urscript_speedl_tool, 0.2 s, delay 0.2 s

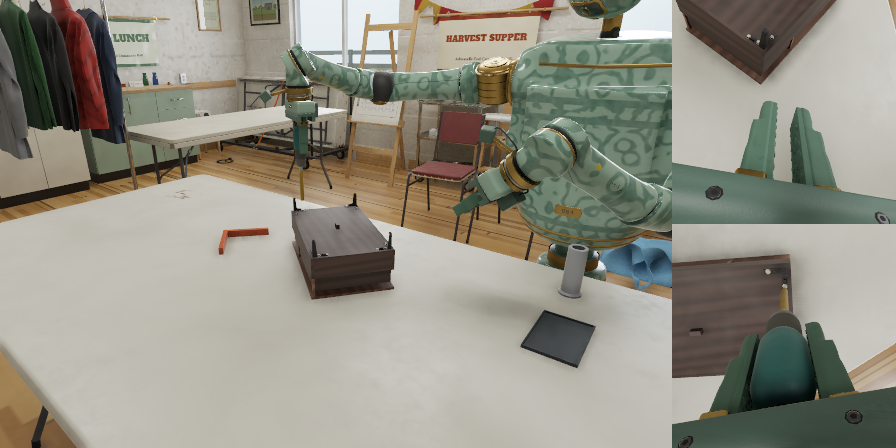R -95 240 1165, -1 100 0, -37 0 93, 34. L 242 287 812, -48 67 57, 77 1 64, 13. Base. Camera 515, 0 36 93, 100 1 0

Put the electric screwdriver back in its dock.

speedl(in_tool([-0.001, -0.003, -0.019, 0.00, 0.00, 0.00]), a=5) # right
rq_move(255) # right
speedl(in_tool([0.000, 0.000, 0.000, 0.00, 0.00, 0.00]), a=5) # left
rq_move(226) # left
set_base([0.000, 0.000, 0.00])
